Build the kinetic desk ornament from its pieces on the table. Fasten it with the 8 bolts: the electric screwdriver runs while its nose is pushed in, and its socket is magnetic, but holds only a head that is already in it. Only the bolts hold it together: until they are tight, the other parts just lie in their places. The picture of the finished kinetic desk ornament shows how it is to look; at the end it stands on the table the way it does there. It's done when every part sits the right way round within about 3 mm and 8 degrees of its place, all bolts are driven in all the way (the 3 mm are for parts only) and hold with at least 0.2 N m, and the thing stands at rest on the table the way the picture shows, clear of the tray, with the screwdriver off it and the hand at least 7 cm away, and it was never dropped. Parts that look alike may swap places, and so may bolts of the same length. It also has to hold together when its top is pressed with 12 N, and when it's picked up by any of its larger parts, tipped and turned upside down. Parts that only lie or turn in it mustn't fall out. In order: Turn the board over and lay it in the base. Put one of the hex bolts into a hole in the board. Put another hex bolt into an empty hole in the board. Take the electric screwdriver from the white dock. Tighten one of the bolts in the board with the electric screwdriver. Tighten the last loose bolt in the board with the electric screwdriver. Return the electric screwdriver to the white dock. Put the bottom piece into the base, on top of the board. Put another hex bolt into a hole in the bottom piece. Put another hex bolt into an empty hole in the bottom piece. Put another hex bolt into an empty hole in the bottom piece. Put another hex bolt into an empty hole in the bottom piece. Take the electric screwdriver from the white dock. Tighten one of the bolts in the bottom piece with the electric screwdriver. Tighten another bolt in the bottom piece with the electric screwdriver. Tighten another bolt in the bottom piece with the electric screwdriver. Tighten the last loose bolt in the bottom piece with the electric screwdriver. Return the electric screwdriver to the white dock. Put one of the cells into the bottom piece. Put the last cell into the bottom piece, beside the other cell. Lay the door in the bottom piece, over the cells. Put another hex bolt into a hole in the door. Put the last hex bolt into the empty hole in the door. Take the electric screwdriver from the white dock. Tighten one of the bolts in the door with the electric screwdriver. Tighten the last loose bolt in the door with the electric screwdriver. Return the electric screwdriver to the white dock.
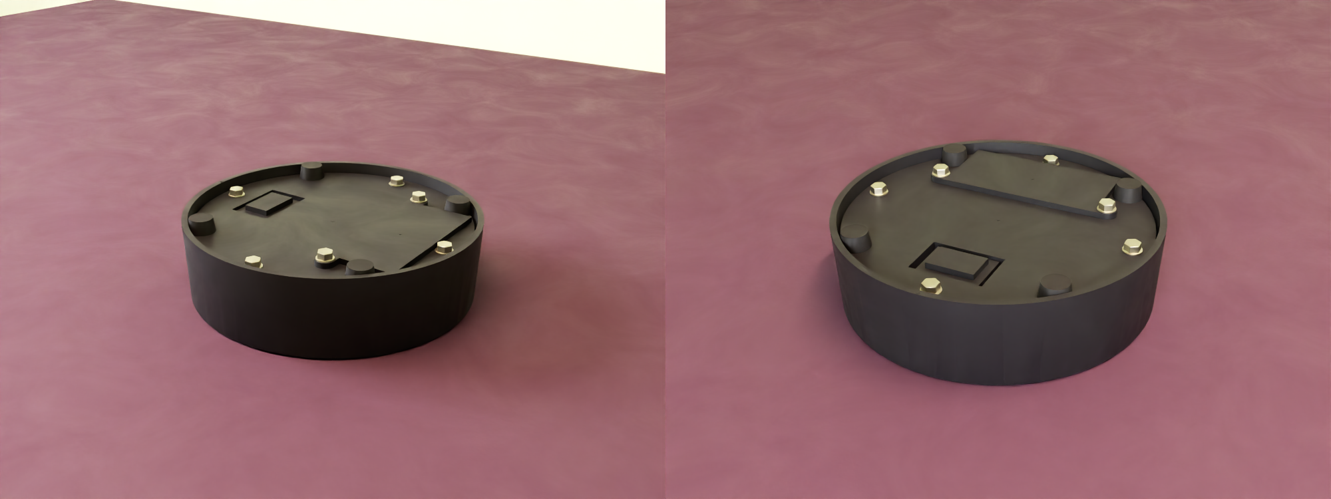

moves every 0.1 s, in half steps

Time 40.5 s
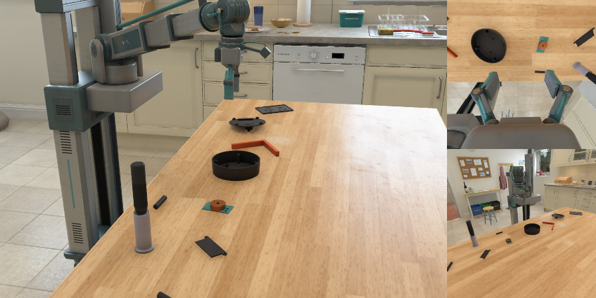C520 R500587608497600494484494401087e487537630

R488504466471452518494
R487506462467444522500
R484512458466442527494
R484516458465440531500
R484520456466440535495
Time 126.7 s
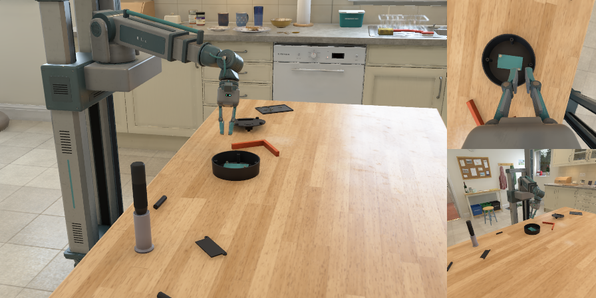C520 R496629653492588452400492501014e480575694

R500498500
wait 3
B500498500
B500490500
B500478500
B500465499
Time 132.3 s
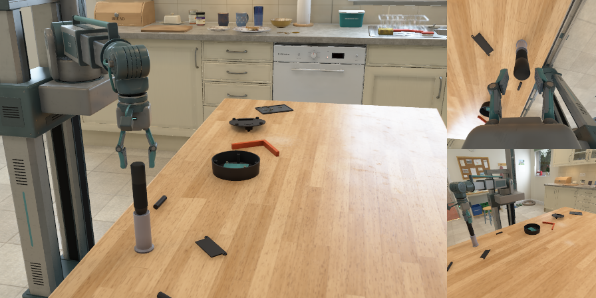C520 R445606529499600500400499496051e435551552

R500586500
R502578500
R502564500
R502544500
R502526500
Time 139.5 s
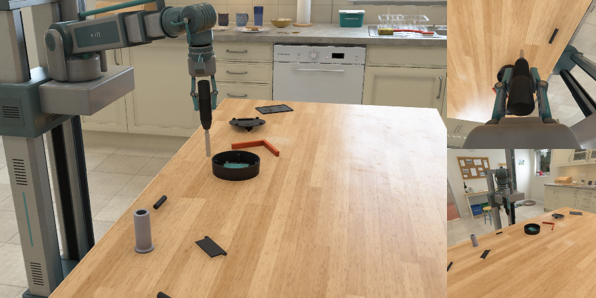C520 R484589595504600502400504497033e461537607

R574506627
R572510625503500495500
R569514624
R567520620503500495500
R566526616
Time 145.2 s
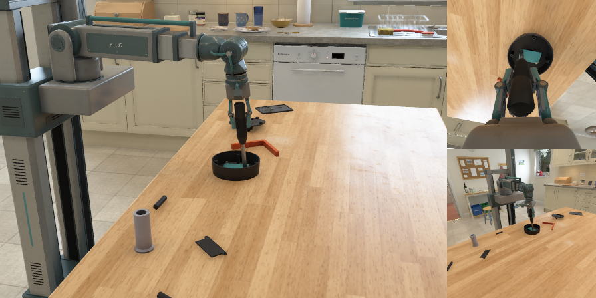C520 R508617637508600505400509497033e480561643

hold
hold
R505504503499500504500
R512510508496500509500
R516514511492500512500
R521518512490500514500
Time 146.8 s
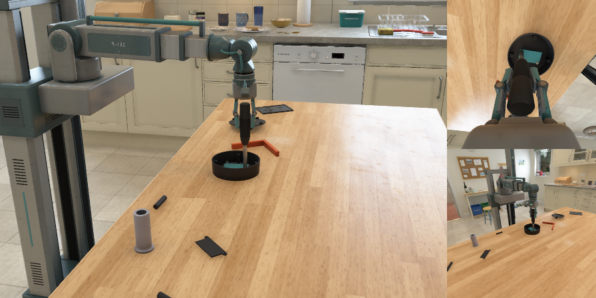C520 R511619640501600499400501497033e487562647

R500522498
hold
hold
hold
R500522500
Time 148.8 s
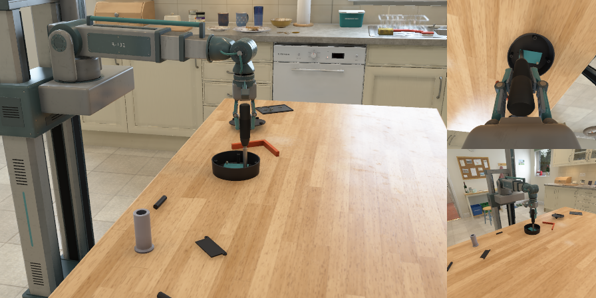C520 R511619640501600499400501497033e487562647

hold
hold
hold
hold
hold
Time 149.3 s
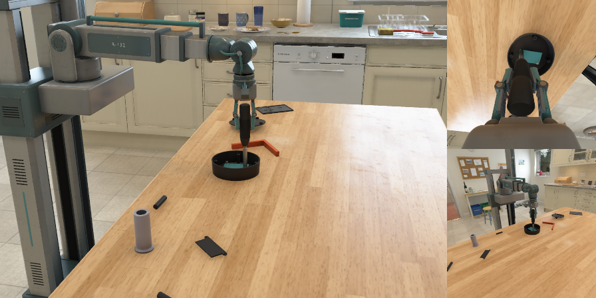C520 R511619640501600499400501497033e487562647

hold
R499514506494500501500
R497506517486500499500
R492506534473500495500
R488506547462500491500
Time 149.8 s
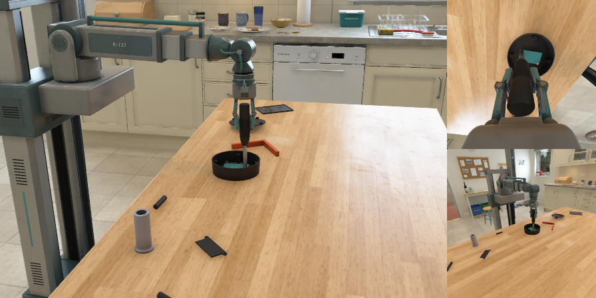C520 R511620642502600493400501497033e485562652

R484510556455500488500
R483514560453500488500
R484516558453500488500
R487516553457500489500
R491512540470500491500
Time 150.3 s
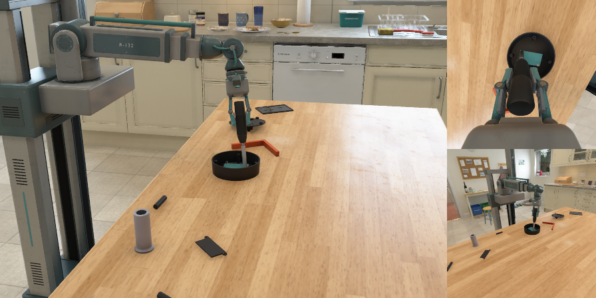C520 R508621653509593464400508495033e478567674

R494506523483500495500
R498494511
R499484504
R498480502
hold
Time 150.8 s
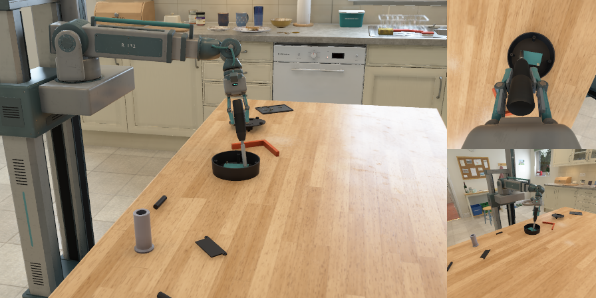C520 R507620656511590457401510495033e476567680

hold
hold
hold
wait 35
R500494500
R500480500
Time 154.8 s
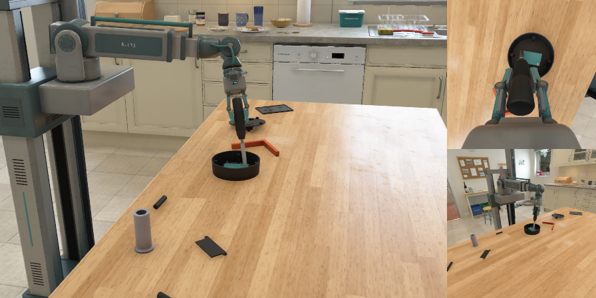C520 R507619656511590457401510495033e475567680

R498462500
R490442502505500503500
R480428502513502506500
R469436506523504512500
R459456508531506515500
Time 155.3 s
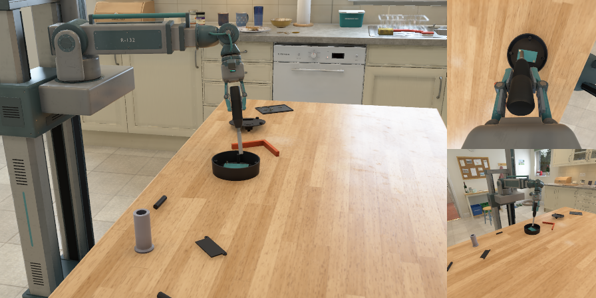C520 R504609656508593464400507497033e475558678

R455488510533506516500
R457512510532506517500
R467530508523504512500
R481540506
R492538503
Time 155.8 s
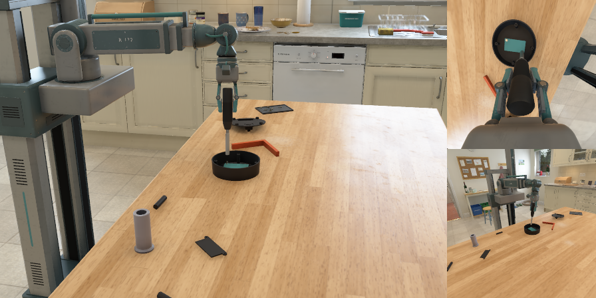C520 R498612657499598479400499500033e473556671

R498530502
R500518500
hold
hold
hold
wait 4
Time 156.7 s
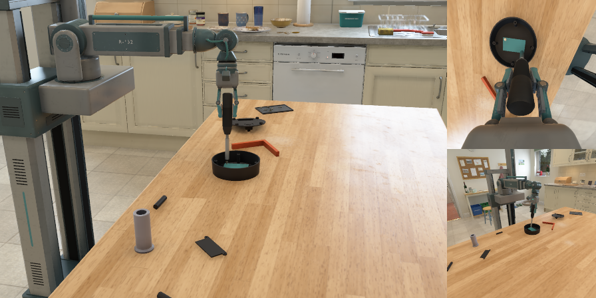C520 R497615658499598479400499500033e473560671

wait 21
R500502500
R498506500
R498508500
R498508500
R500508498
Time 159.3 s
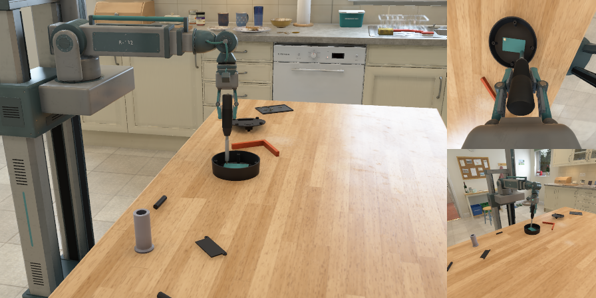C520 R497617658499598479400499500033e473561671

R500508498
R500508498
hold
R500506500502500500500
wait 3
R500502500
hold
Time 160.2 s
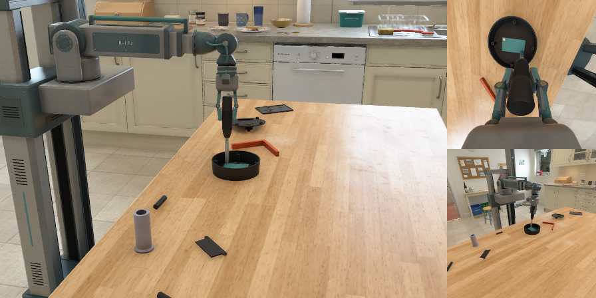C520 R497618657499598480400499500033e473562671

hold
R499504496504500499500
R499506482512500498500
R497510470522500496500
R495512460528500497500
R495514460528500497500
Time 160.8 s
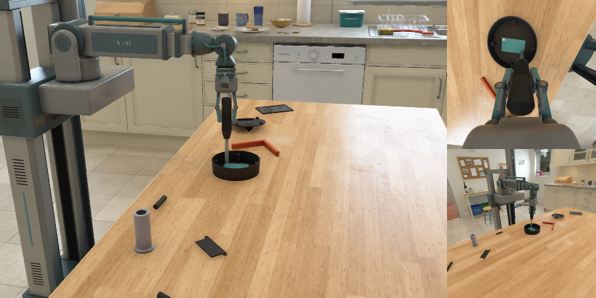C520 R497619654500599488400500500033e472562664

R497514472520500498500
R497516484
hold
R500518498
R500518498
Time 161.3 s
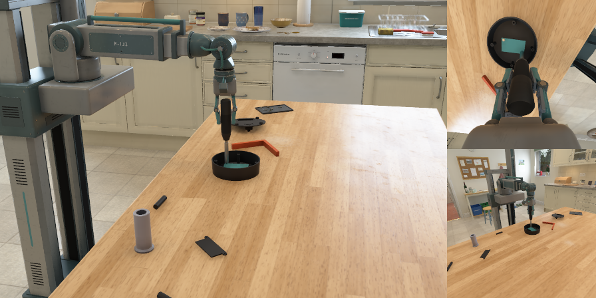C520 R496618650501600496400501500033e471561658

R500520498
hold
R502520500
R502520500
R502520500
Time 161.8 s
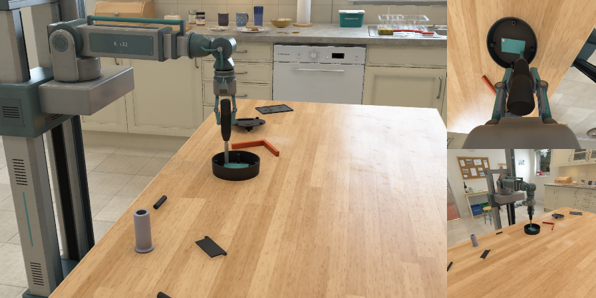C520 R496619650501600496400501500033e472562658

hold
R502520500
R502520500
hold
R502520500
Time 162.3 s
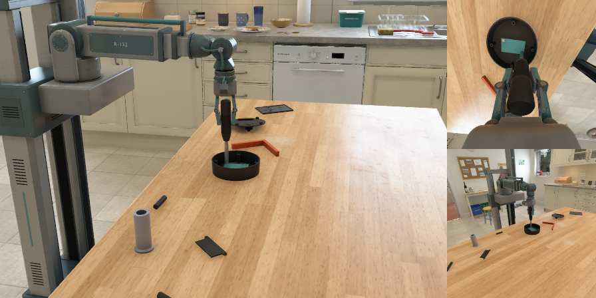C520 R496619650501600496400501500033e472562658

R502520500502500500500
hold
hold
R502520500
hold
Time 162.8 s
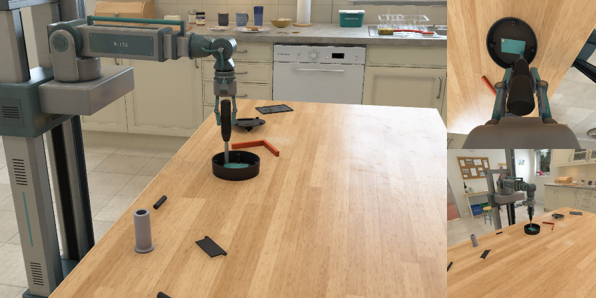C520 R496619650501600496400501500033e472562658

hold
hold
hold
hold
hold
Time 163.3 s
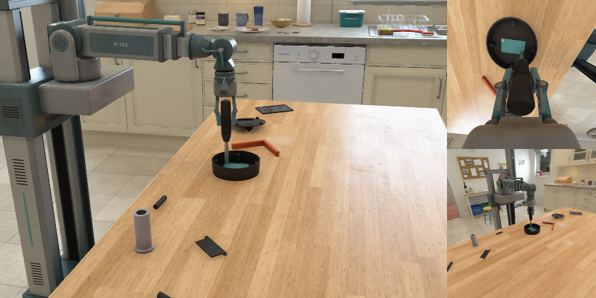C520 R496620650501600496400501500032e472562658

hold
hold
hold
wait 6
R504514497504500501500
R510508488511500506500
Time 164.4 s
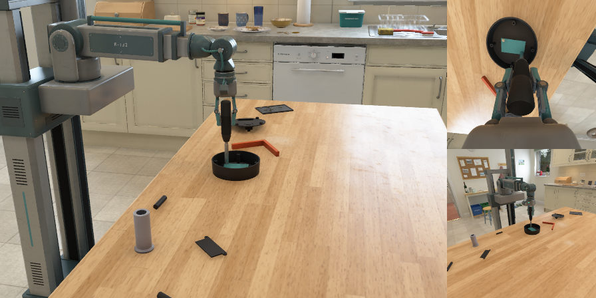C520 R496620650501600497400501500033e472562657

R518502474521500512500
R526504463530500521500
R530506454537500526500
R533510449540500527500
R535514449542500527500
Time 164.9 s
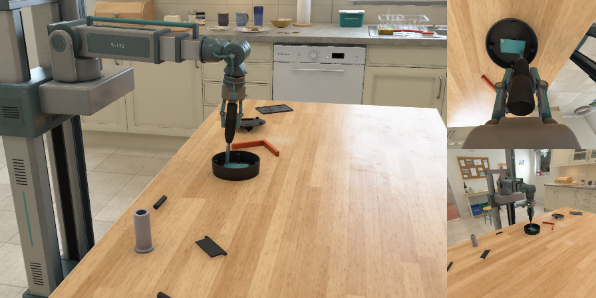C520 R501620644489598514401489499033e483563644

R534518451539500525500
R529516460533500523500
R520508474
R510498486
R501486496
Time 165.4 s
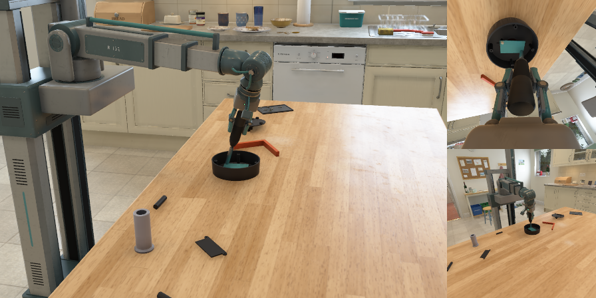C520 R506621637476591533403476496033e496568628

R500478500500500500500
hold
hold
hold
hold
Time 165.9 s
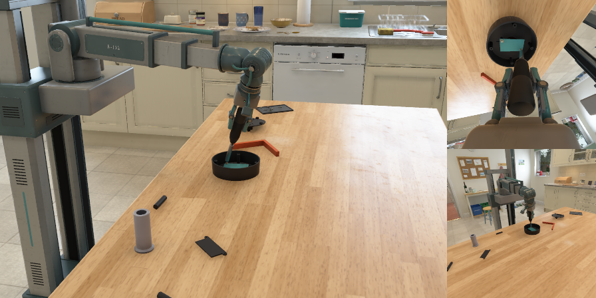C520 R506619637476591533403476496033e496566628

hold
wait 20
R500484500
R500460502
R497428494
R490398479498500498500
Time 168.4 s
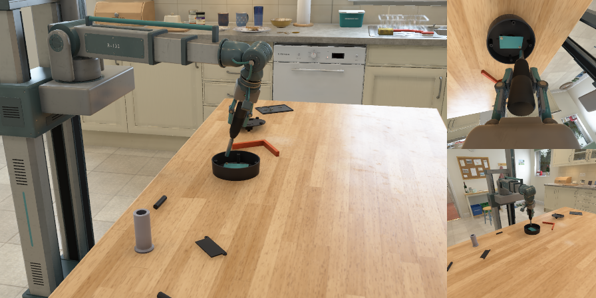C520 R506613636476591533403476496033e496562628

R475384454493500495500
R460386424488500492500
R445404398484502489500
R436426382479502488500
R428446371479502488500
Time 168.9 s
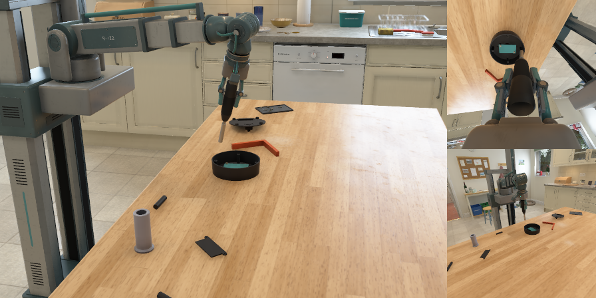C520 R497594621482595525402482498033e487545620

R422462364479500488500
R420474360480500489500
R419484358480500489500
R421490358480502489500
R423492358482502489500
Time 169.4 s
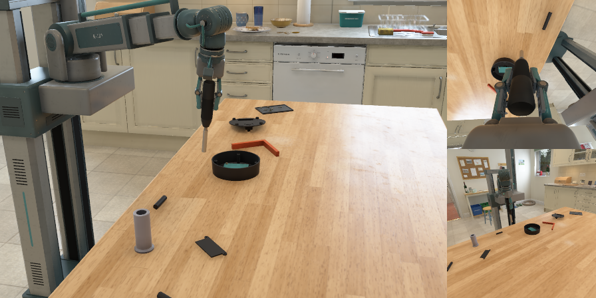C520 R482590595490599513401490501033e471539604

R423494358484502491500
R423494358484502493500
R421498358484502493500
R419500358487502494500
R419502358489502494500
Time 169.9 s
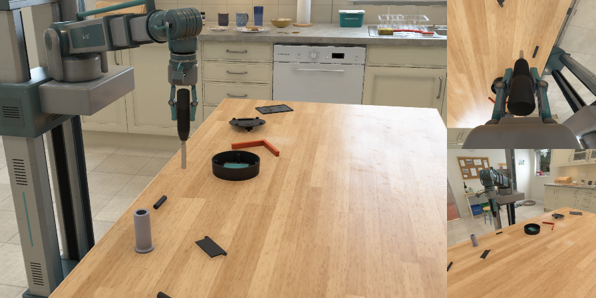C520 R468590568496600504400496503033e456537586

R419500358491500494500
R419500358491500496500
R420498360491502496500
R422502364
R426512371
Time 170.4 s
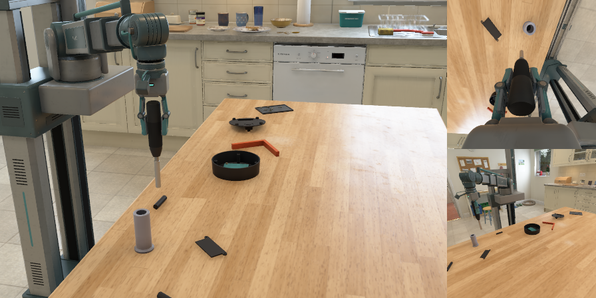C520 R453590542499600499400499504033e442537566

R440524393496500499500
R455536423
R473534454
R486524478
hold
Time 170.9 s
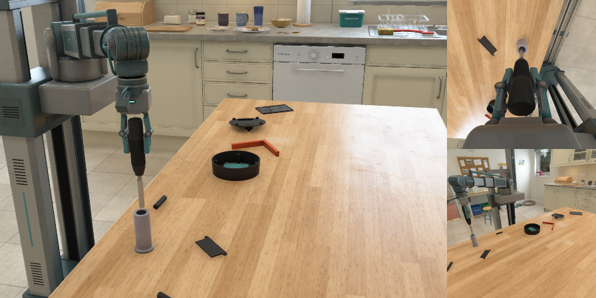C520 R446596529500600498400500504033e435542553

R497504496
hold
hold
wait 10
R500506500
R500514500
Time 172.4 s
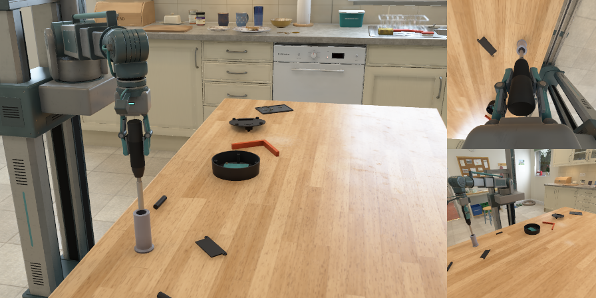C520 R445597529500600498400500504033e435543553

R500526498
R500532498
R498542500
R498550500
R500562500
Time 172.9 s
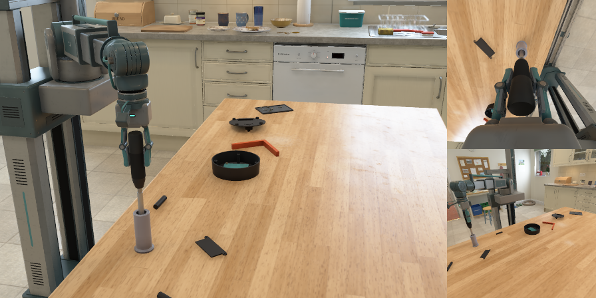C520 R445604529499600498400500504033e435548553

R500570500
R500574500
R500570500
R500562500
R498548500
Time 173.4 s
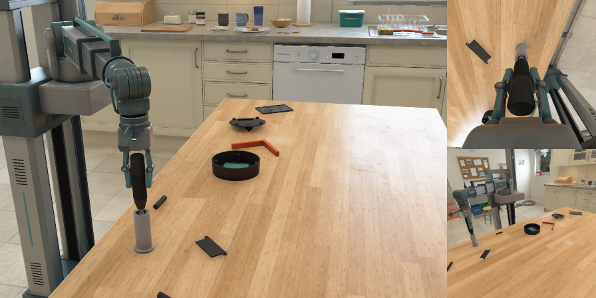C520 R445618529499600498400500504033e435560552

R498534500
R498522500500500500519
hold
R500506500
hold
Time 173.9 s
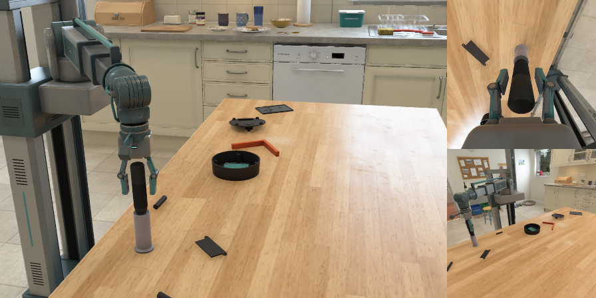C520 R445621529499600498400500504052e435564552

hold
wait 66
R500482500
R500460500
R498426500
R498400502
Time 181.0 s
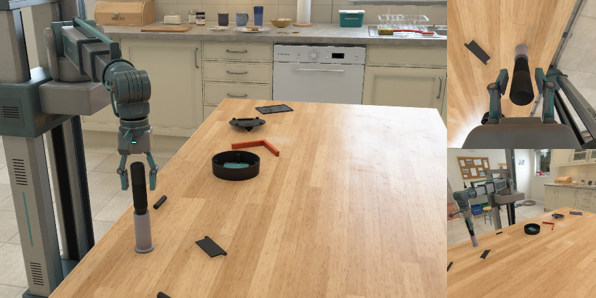C520 R445617529499600498400500504052e435560552

R502384510
R508380521500498500503
R526400552500496500503
R546426587500490500496
R564458616500488500500
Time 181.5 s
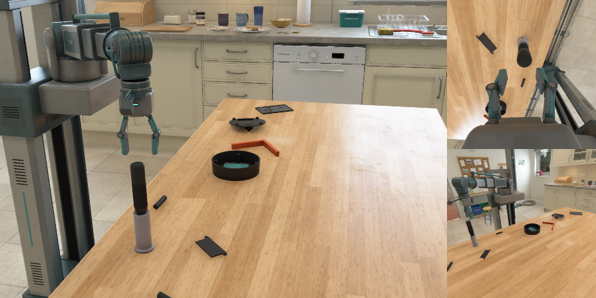C520 R448597534500600497400500502055e437543558

R575480631500486500491
R578494636498484500500
R576498639498484500500
R574500639500484500500
R570500640500484500496
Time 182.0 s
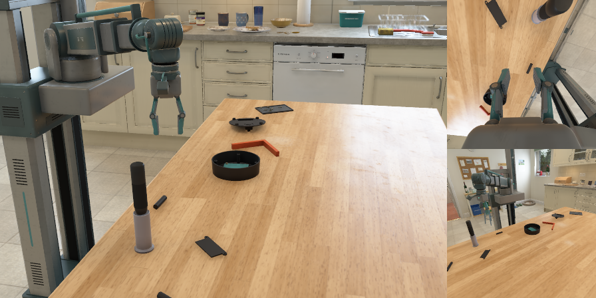C520 R462594560499600496400499492046e448541581

R568500640500484500500
R565500643500484500500
R565500643500484500500
R562502641500484500497
R564502641500484500500
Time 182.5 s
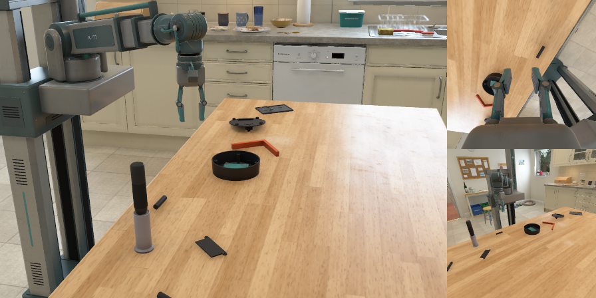C520 R475594586499600495402498482038e457542605

R564500641500482500500
R565500643500482500500
R563500645500482500496
R559500646500484500500
R558500648500484500500
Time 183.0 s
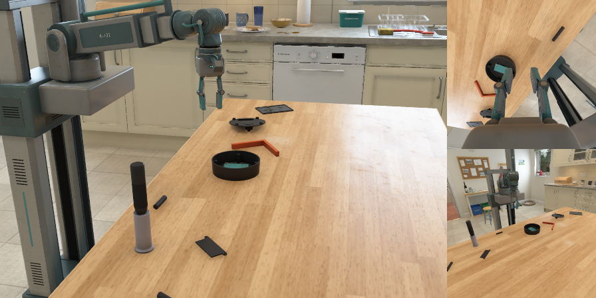C520 R487594613499600494404498471035e466542628

R556502648500484500500
R556504650500484500496
R554504651500484500500
R552502651500484500500
R550502649500484500500
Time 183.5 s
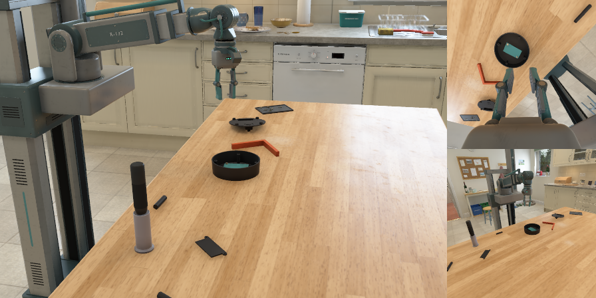C520 R497595641499600493408497461031e474542652

R549502646500484500496
R546502642502484500500
R544502640502484500500
R542504641502484500500
R542506641500484500497
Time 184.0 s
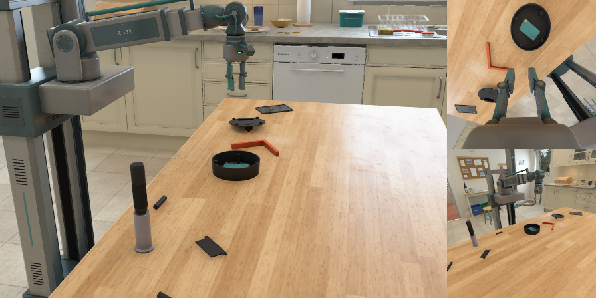C520 R506595668500600493413496452027e481542674

R542510641500484500500
R540512641500484500500
R538514641500486500500
R536516640500486500500
R533518638500486502500
